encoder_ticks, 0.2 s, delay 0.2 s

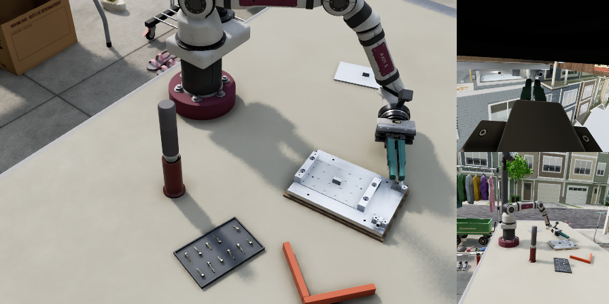R joints -30 79 72 -117 99 -58, 521 21 52, 50 -86 -14, 87 50 3, 6. Camera 716 -785 821, -45 57 -69, 77 63 1
1708,2947,2869,718,3176,1389,6

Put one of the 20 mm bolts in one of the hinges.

1708,2956,2861,718,3175,1391,0
